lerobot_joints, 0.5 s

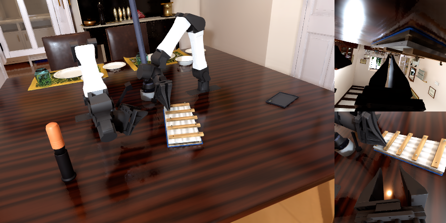R joints 2 28 106 75 35 58, 326 -129 99, -31 81 -50, 94 34 -3, 45. L joints 78 8 127 27 148 71, 248 12 43, 86 2 -50, -4 100 -3, 6. Camera 1188 -324 542, -84 29 -46, 36 93 -7
{"right_j1.pos": 2.1, "right_j2.pos": 28.1, "right_j3.pos": 106.3, "right_j4.pos": 74.9, "right_j5.pos": 34.6, "right_j6.pos": 57.6, "right_grip.pos": 60, "left_j1.pos": 77.7, "left_j2.pos": 7.9, "left_j3.pos": 126.7, "left_j4.pos": 27.1, "left_j5.pos": 147.9, "left_j6.pos": 70.5, "left_grip.pos": 8}

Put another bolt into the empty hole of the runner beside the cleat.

{"right_j1.pos": 2.1, "right_j2.pos": 28.1, "right_j3.pos": 106.3, "right_j4.pos": 74.9, "right_j5.pos": 34.6, "right_j6.pos": 57.6, "right_grip.pos": 60, "left_j1.pos": 77.7, "left_j2.pos": 8.3, "left_j3.pos": 126.7, "left_j4.pos": 27.2, "left_j5.pos": 147.9, "left_j6.pos": 70.7, "left_grip.pos": 0}
